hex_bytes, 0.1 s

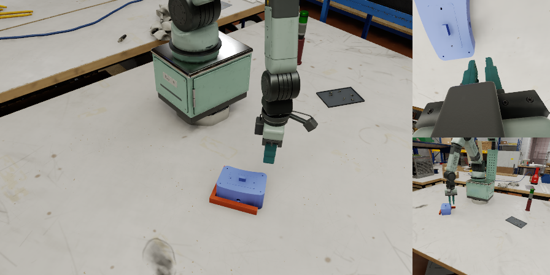R 169 703 752, -1 100 0, 18 0 98, 18. Camera 816, 0 65 76, 100 0 0

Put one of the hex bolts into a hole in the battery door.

7398C17E6803802767DAF
